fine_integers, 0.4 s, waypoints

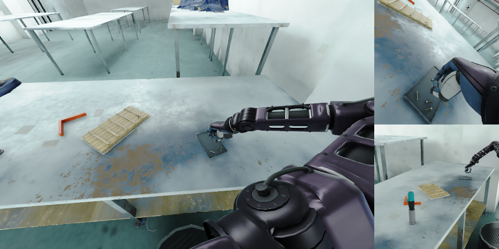R 358 -350 65, 0 16 -99, 100 1 0, 0, tips 15 33 90, 16 43 92, 6 36 59, -8 35 52, -18 33 47. Base. Head -34 44. Camera 117 -49 520, 59 -40 -70, -56 -83 0
35769,-34998,6536,-21301,-21414,-1727,0,1480,3253,9027,1587,4341,9178,565,3611,5901,-819,3456,5250,-1788,3333,4737,0,0,0,-5939,7762

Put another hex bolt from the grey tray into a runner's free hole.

35699,-35032,19276,-21304,-21414,-1728,0,1487,3372,8949,1586,4217,9107,547,3613,5884,-828,3446,5175,-1773,3332,4739,6,15,-1,-5943,7761
